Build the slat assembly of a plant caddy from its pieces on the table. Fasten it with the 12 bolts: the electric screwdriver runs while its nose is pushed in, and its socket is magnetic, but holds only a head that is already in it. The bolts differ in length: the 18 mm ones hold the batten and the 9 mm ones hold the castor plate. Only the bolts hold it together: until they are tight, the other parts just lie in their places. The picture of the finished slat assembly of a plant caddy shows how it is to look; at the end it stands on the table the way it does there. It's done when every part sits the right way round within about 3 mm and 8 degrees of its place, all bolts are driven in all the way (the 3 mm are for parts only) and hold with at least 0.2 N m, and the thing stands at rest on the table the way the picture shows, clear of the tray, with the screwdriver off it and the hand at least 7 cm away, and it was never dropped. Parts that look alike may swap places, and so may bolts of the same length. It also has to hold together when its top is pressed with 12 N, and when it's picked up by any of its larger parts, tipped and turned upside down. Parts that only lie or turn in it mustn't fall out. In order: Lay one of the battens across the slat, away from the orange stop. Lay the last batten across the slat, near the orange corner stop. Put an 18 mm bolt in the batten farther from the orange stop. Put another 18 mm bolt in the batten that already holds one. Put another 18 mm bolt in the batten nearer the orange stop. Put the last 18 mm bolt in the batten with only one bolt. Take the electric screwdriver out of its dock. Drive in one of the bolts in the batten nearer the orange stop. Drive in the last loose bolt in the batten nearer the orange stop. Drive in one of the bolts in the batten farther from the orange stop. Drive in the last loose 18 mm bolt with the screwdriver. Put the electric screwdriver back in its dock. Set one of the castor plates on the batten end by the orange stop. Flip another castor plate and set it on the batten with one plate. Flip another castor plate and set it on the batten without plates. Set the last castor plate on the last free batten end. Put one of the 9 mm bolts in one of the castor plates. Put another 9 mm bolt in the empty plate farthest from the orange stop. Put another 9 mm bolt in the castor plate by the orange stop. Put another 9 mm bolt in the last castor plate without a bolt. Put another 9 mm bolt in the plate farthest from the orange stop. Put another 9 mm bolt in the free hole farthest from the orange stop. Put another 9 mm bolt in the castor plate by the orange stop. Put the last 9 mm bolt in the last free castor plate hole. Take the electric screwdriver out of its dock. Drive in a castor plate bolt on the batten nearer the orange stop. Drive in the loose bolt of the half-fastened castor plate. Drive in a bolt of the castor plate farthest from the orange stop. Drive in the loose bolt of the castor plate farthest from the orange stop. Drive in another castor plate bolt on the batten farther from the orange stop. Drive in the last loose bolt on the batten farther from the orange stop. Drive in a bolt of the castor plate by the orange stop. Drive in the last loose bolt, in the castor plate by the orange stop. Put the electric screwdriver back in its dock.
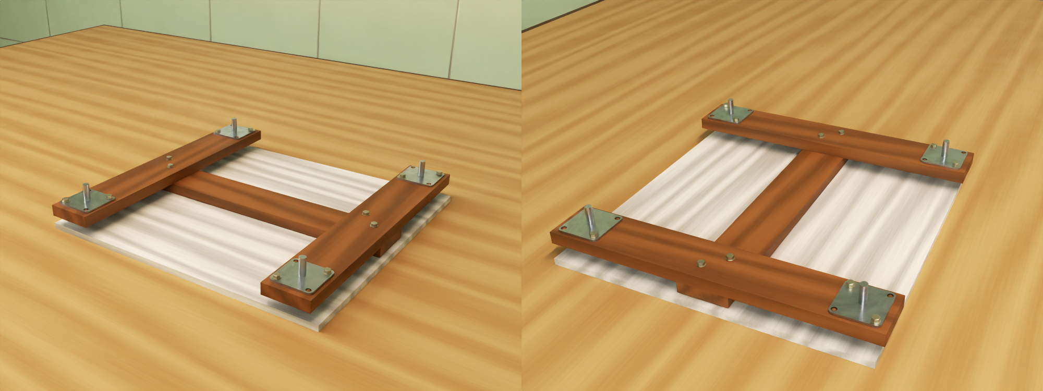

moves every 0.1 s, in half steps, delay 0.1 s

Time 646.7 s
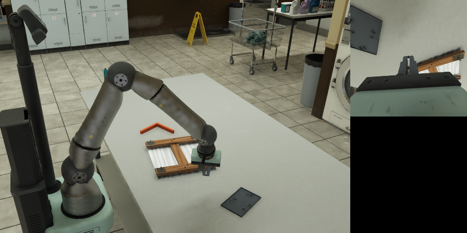C527 R530705528506596526401502515006e456594510

R403502556450478504500
R403504556450478499500
R405506555449478498500
R408506553451478497500
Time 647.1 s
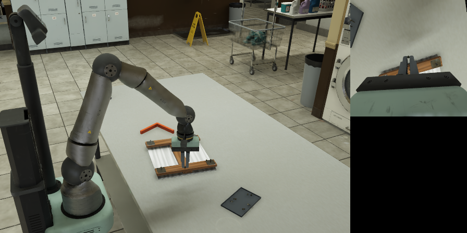C527 R509706541503599489400502498006e442591522

R412506551452480496500
R422508546457482496500
R438516537466484495500
R452524525475488495500
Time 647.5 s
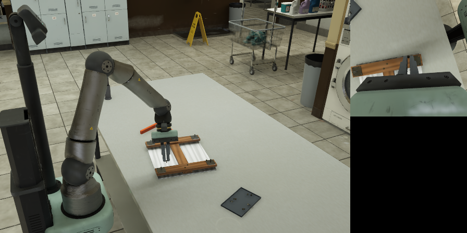C527 R488707553512588453402502479006e432595538

R466534518480492497500
R477538512485494497500
R486530507490496498500
R491520505496498500500
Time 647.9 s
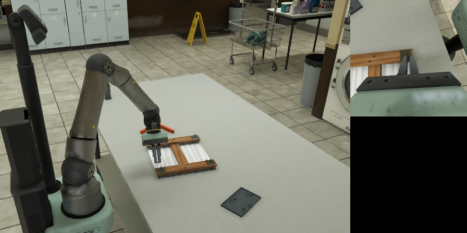C527 R482714557517580443404501474006e431599547

hold
hold
R500500500500500500500
hold
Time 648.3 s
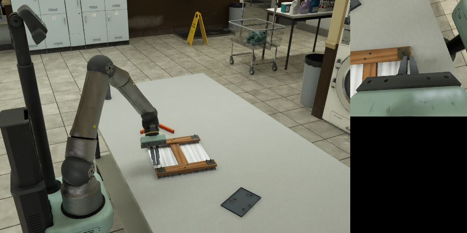C527 R481716557517579441404501473006e431601550

hold
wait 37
R502502499501498497500
R504508498502498492500
R503510496502498492500
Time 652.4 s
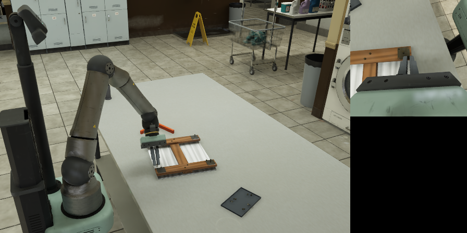C527 R481717557519579441404503472006e430601550

R501510497502498495500
R500506500
R501504502
hold
